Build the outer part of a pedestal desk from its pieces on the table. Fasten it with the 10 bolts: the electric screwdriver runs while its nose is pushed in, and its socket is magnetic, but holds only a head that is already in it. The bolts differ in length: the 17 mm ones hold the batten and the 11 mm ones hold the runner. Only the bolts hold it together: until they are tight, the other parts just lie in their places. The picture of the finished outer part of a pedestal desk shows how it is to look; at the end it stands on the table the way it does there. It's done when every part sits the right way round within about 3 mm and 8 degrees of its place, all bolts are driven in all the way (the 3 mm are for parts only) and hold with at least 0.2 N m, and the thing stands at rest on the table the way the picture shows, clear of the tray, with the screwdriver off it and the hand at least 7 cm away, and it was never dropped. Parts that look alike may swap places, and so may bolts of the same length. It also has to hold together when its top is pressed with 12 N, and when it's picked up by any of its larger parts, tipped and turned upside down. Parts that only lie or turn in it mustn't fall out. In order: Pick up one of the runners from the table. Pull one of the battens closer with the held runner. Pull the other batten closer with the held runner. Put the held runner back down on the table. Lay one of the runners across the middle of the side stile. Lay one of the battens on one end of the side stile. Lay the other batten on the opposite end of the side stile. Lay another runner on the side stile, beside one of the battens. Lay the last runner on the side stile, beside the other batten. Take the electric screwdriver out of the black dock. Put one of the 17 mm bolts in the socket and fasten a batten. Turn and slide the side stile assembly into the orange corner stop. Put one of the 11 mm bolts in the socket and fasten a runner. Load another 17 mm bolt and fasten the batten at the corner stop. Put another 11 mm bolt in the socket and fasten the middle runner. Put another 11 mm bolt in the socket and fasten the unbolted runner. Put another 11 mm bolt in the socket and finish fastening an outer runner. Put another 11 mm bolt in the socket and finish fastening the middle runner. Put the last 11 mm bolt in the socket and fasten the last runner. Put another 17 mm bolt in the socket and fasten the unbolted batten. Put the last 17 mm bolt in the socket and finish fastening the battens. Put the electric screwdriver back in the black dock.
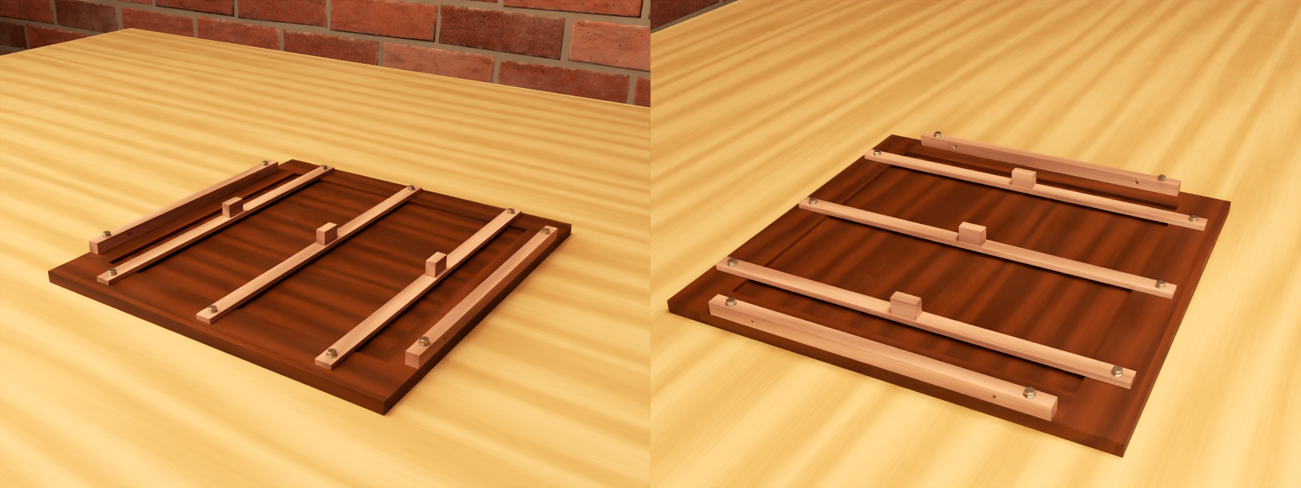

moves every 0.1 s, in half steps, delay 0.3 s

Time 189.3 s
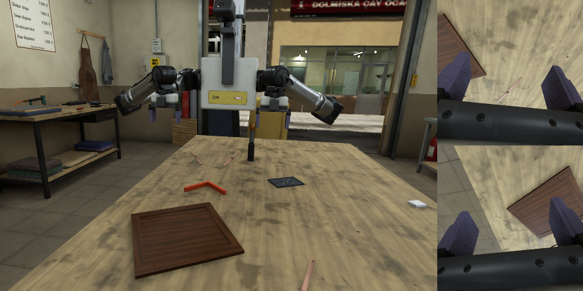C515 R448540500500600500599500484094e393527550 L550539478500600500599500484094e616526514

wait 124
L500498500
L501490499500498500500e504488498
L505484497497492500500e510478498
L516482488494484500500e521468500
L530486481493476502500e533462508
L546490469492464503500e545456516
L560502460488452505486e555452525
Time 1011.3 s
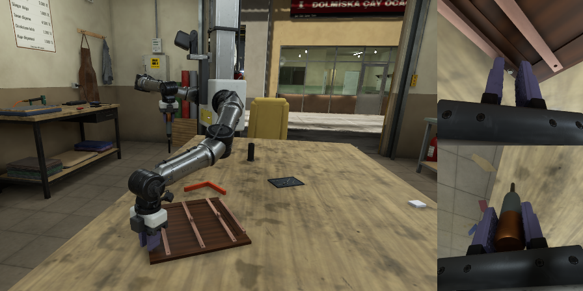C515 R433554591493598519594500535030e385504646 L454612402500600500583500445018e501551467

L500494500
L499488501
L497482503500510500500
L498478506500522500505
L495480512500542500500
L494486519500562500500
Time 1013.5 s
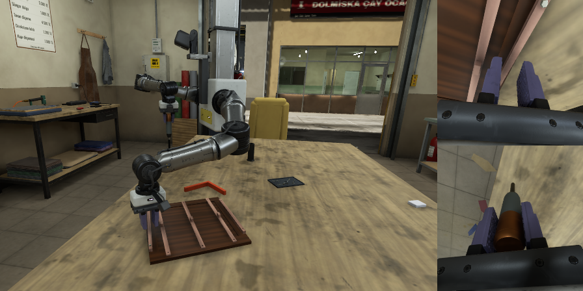C515 R433554592493598519594500535030e385504646 L449607421500600500408500461023e516547465

hold
hold
hold
hold
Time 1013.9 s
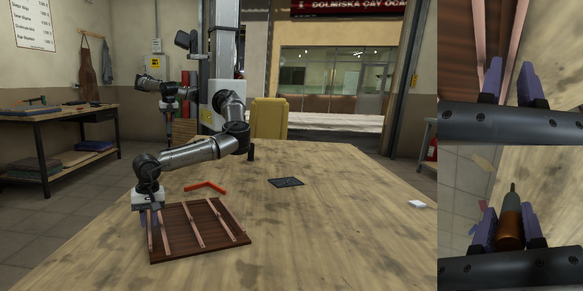C515 R433554591493598519594500535030e385504646 L448607422500600500404500472023e517546465

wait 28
L500504500
L500510500500500500497
L501516499500500500507
L501522499
L501524499500498500500
L500520500
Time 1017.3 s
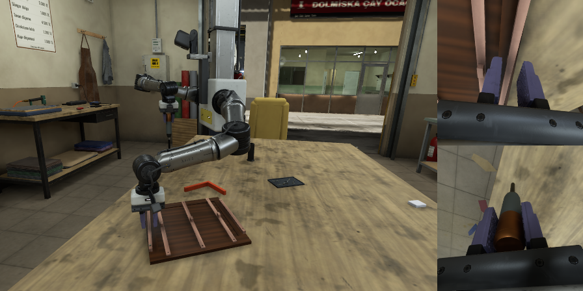C515 R433554591493598519594500535030e385504646 L449609422500600500404500472022e516547465

L500514500
L500508500
L500504500
hold
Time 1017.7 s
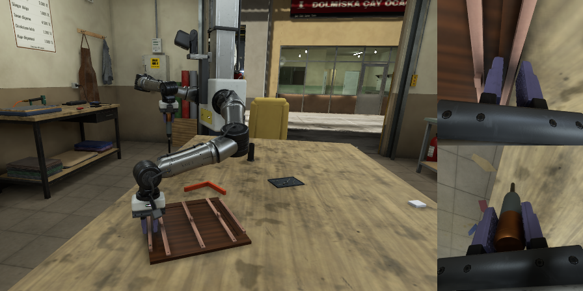C515 R433554592493598519594500535030e385504646 L449613422500600500404500471020e515549465

hold
hold
hold
L500500500500500500479
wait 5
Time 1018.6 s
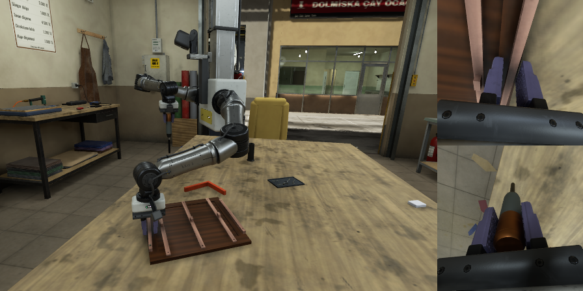C515 R433554592493598519594500535030e385504646 L449614422500600500404500471020e515549465

hold
hold
hold
hold
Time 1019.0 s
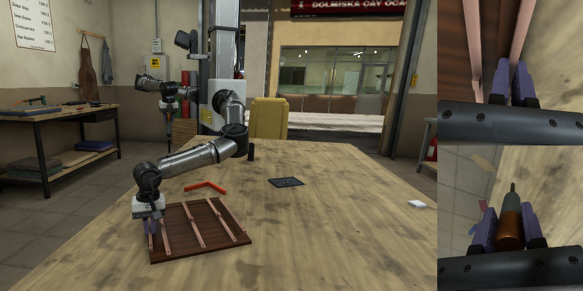C515 R432554591493598519594500535030e385504646 L449614422500600500404500471008e515549465

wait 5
L501500499500498500500
L502500494500496500500
L506500490500492500500
L508500485500488500500
L512500481500482500500
L516500476500478500500
L518500473500474500500
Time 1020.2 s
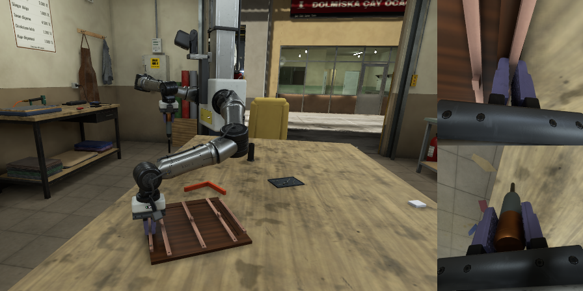C515 R432554592493598519594500535030e385504646 L449614421500600500405500469008e515549465

L520500472499470499500
L522500472499466499500
L528498471499464499500
L530498473500464500500
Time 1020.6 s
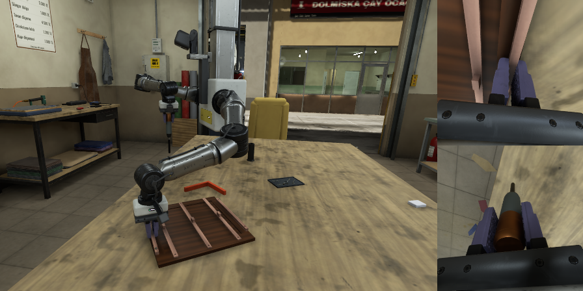C515 R432554592493598519594500535030e385504646 L452614417500600501410500457008e515549465

L530498473500464500500
L530500476500464500500
L531500477500462500500
L536500478499462499500
